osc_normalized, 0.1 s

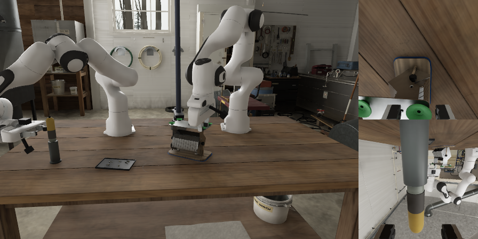R 422 -646 136, 26 96 -1, -96 26 1, 56. L 473 65 160, -9 6 -99, 81 -58 -11, 41. Camera 1491 -138 473, -96 9 -27, 9 100 1

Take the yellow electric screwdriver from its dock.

[0.013, 0.040, -0.001, 0.000, 0.000, 0.000, -0.29, 0.000, 0.000, 0.000, 0.000, 0.000, 0.000, -0.03]
